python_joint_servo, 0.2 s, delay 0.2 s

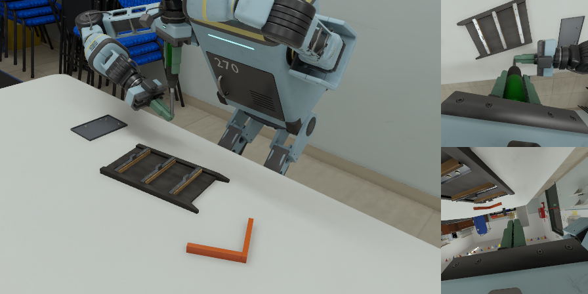R joints 103 53 -90 124 -60 23 -52, 404 -23 882, -2 93 -36, -100 -2 0, 1. L joints 147 12 -88 100 116 -92 69, 407 -12 1032, 0 0 -100, -33 -94 0, 31. Torso joints 340. Base. Camera 1242 784 1461, -70 -51 -50, -63 77 8
right.servo_j([1.792, 0.920, -1.572, 2.170, -1.052, 0.404, -0.911])
right.gripper.move(0.001)
left.servo_j([2.569, 0.213, -1.544, 1.748, 2.025, -1.610, 1.212])
left.gripper.move(0.031)
torso.move(0.340)
base.move(0.000, 0.000, 0.000)

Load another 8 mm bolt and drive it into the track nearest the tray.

right.servo_j([1.789, 0.920, -1.573, 2.168, -1.054, 0.404, -0.913])
right.gripper.move(0.015)
left.servo_j([2.571, 0.214, -1.542, 1.749, 2.023, -1.610, 1.213])
left.gripper.move(0.000)
